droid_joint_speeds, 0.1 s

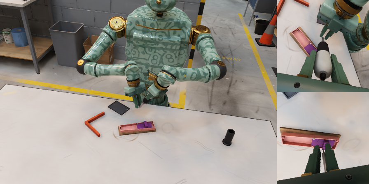R joints 62 33 -73 126 80 -104 -109, 409 -49 873, 27 27 -92, -71 70 0, 12. L joints 90 19 -74 80 146 -114 -19, 476 17 1008, -35 -35 -87, -85 51 14, 30. Torso joints 296. Base. Camera 1409 75 1739, -79 -10 -61, -16 99 5

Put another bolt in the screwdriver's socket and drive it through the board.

[0.11, 0.06, 0.07, 0.15, 0.22, -0.15, 0.14, 0.89, 0.06, 0.02, -0.05, 0.10, -0.06, -0.01, 0.08, 1.00, 0.000, 0.000, 0.000, 0.00]
